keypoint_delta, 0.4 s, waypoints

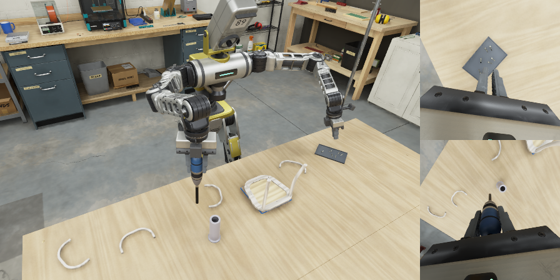R -31 565 610, -1 100 -1, 100 0 -1, 35. L 629 779 1086, 31 95 -1, -4 0 -100, 10. Base. Camera 907, 1 60 80, 100 -2 0

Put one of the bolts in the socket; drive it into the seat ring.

R500499500510500500490500501 L500509505498501500496501500 B500500500
